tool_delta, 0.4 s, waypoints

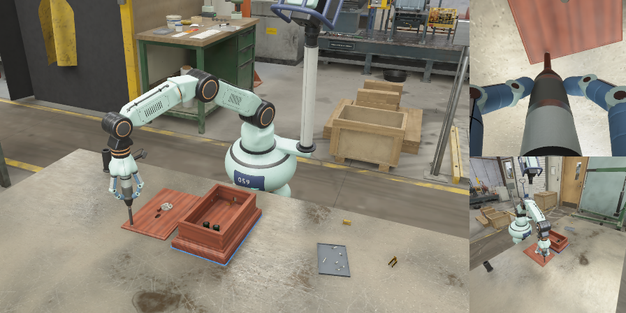R -352 762 1210, 2 100 1, 37 0 -93, 29, tips 0 -23 145, 21 14 145, -17 9 143. Base. Camera 907, 1 45 89, 100 -2 0

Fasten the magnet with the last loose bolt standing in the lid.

R500501512500500500485t500516492i477485486m517491490 B500500500
